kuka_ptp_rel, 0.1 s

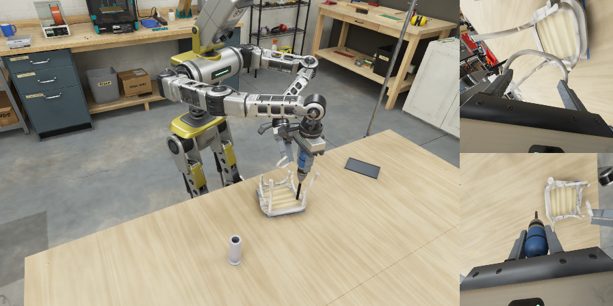R joints 98 9 -89 34 93 -97 145, 613 -143 299, 1 1 -100, -87 50 -1, 35. L joints 87 30 -110 115 26 -51 -47, 479 -3 177, 63 -43 -65, -10 79 -61, 91. Torso joints 435. Base. Camera 933 -869 907, -53 60 -60, 74 67 2

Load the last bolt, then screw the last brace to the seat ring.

R: GRIP(24.8)
L: PTP_REL {A1 -0.58, A2 -1.67, A3 -1.46, A4 -1.62, A5 -4.53, A6 0.67, A7 -2.56}
L: GRIP(98.5)
